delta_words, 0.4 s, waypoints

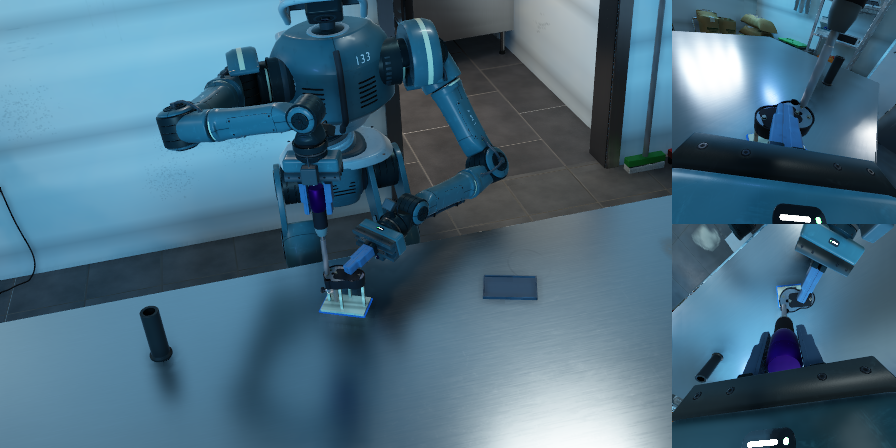R -126 877 1434, 0 100 0, 99 0 -16, 35. L -76 1036 1439, -69 19 -70, -71 0 70, 0. Base. Camera 1130, -6 54 84, 99 10 0

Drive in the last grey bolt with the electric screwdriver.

R down 7 close 35 L down 5 tipaway 1 tipright 1 B500500500
